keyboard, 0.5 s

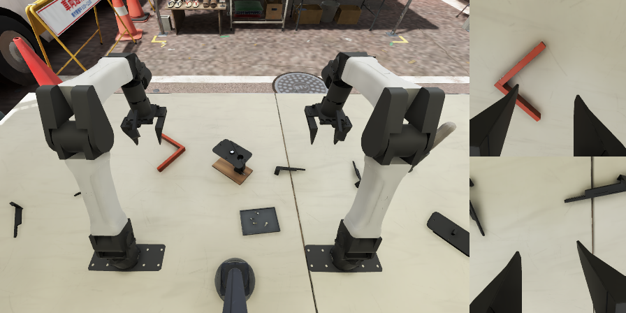R 299 522 478, 0 100 0, -100 0 -1, 75. L -294 530 483, 0 100 -4, -100 0 -3, 75. Camera 639, 0 78 62, 100 0 0

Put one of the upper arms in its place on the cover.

R> a6 r9 s13 i1 e5
